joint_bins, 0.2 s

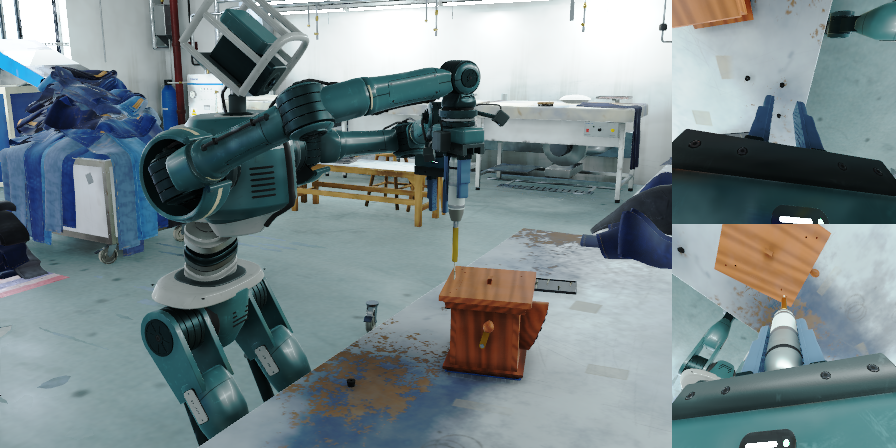R joints 115 2 -99 56 -65 97 3, 524 7 366, 0 0 -100, 77 -64 0, 32. L joints 86 60 -69 116 -84 107 -44, 399 260 272, 0 0 -100, -98 17 0, 25. Torso joints 382. Base. Camera 946 -1248 623, -46 85 -24, 88 47 -2

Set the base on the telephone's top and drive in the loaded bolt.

127 122 128 120 128 128 126 0 128 128 128 128 128 128 128 59 128 128 128 128
